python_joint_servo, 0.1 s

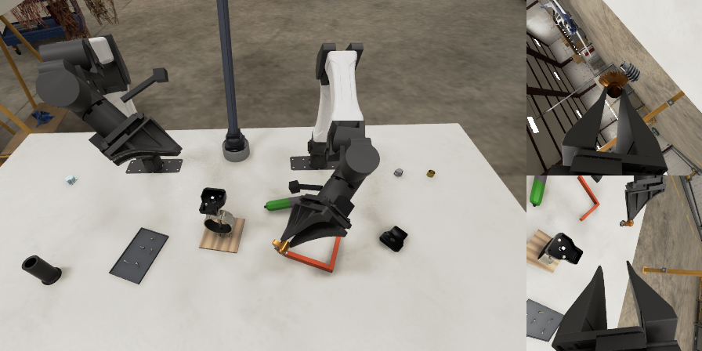R joints 20 0 71 66 58 77, 356 -59 355, 37 70 -62, 53 39 75, 32. L joints 2 -2 115 -1 54 34, 485 163 221, 73 -61 -31, 27 66 -70, 19. Camera 752 130 717, -66 -3 -75, 0 100 -3
right.servo_j([0.345, 0.003, 1.241, 1.146, 1.011, 1.348])
right.gripper.move(0.032)
left.servo_j([0.043, -0.034, 2.002, -0.010, 0.950, 0.591])
left.gripper.move(0.019)

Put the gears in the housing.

right.gripper.move(0.033)
left.servo_j([0.097, -0.068, 2.034, -0.062, 0.921, 0.538])
left.gripper.move(0.015)
